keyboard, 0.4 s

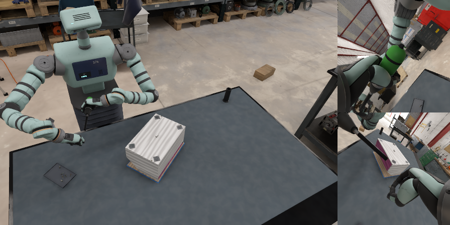R -393 901 696, -3 98 20, 99 1 10, 0, tips 15 34 89, 16 45 91, 6 37 53. L -409 874 902, -58 78 -23, 76 62 19, 0, tips 13 -34 103, 17 -39 104, 4 -37 101. Base. Camera 1151, 4 69 72, 100 -5 0

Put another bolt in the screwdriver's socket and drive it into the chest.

R> d4 r32 s17 e1 L> a20 f4 w1 k2 e2 l3
